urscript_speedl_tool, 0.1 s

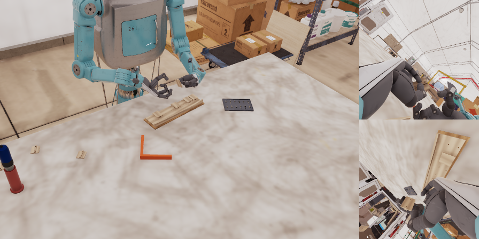R 14 897 1337, 92 -29 25, 32 94 -9, 30, tips 16 16 107, 16 78 108, 6 43 74. L 50 888 1332, -82 -14 -56, -57 26 78, 0, tips 17 -36 106, 19 -53 108, 7 -45 63. Base. Camera 1060, 4 64 77, 100 -6 0

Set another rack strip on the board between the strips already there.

speedl(in_tool([0.008, 0.004, 0.028, 0.05, 0.00, -0.03]), a=5) # right
rq_move(174) # right
set_thumb([0.000, 0.000, 0.000]) # right
set_index([0.000, 0.000, 0.000]) # right
set_middle([0.000, 0.000, 0.000]) # right
speedl(in_tool([0.000, 0.000, 0.000, 0.00, 0.00, 0.00]), a=5) # left
rq_move(255) # left
set_thumb([0.000, 0.000, 0.000]) # left
set_index([0.000, 0.000, 0.000]) # left
set_middle([0.000, 0.000, 0.000]) # left
set_base([0.000, 0.000, 0.00])
